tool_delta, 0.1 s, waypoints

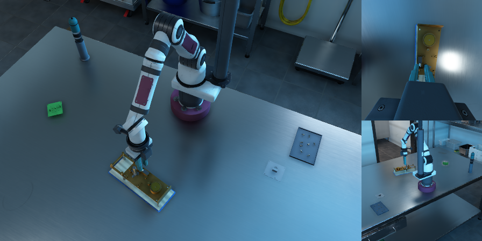R -132 1017 530, -1 100 -1, -64 -1 -77, 15. Camera 1128, 0 82 58, 100 0 0

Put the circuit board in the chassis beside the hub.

R482513479501500506500
